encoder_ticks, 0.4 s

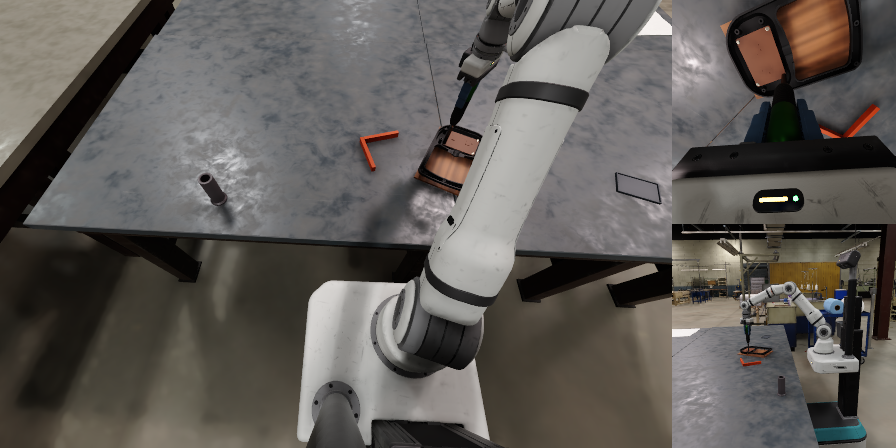R joints 16 34 81 -1 65 -65, 642 -168 182, 0 -1 -100, -75 66 -1, 31. Torso joints 405. Base. Camera -13 153 658, 48 2 -88, 4 -100 0
2229,2433,2971,2038,2784,1314,31,405,0,0,2048

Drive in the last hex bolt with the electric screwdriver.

2229,2439,2974,2038,2778,1314,0,405,0,0,2048
